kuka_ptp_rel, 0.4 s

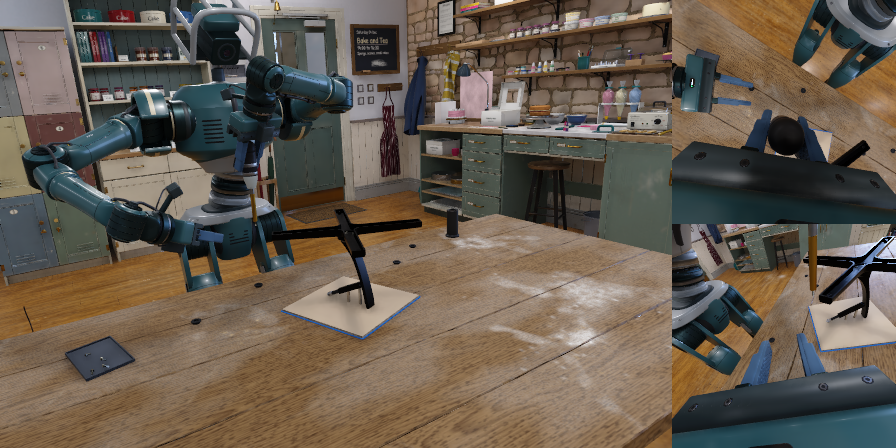R joints 69 54 -89 81 -32 80 -106, 416 -180 215, -38 83 -40, 91 42 1, 36. L joints 98 -1 -83 61 -61 102 87, 426 -78 370, -41 -15 -90, -33 94 -1, 34. Torso joints 447. Base. Camera 1445 -425 515, -84 47 -27, 50 86 -6

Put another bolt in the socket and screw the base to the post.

R: PTP_REL {A1 13.34, A2 4.73, A3 -6.33, A4 12.08, A5 -18.82, A6 -4.27, A7 12.79}
L: PTP_REL {A1 -0.04, A2 14.20, A3 -0.55, A4 7.13, A5 -0.32, A6 -5.52, A7 13.65}
L: GRIP(0.0)
SET_torso({t1 -2.7})
